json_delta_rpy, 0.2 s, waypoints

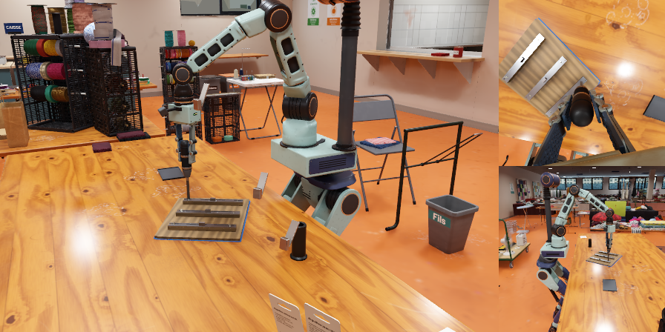R 478 -3 186, 1 -1 -100, 50 -87 1, 35. Base. Camera 881 1400 620, -39 -86 -31, -91 42 -2

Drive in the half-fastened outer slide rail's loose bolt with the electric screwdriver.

{"arm": {"position": {"x": 0.0, "y": 0.0, "z": -2.0}, "rotation": {"roll": -0.1, "pitch": -0.1, "yaw": 0.0}, "grip": 0.18}, "base": {"forward": 0.0, "left": 0.1, "turn_left": 0.0}}
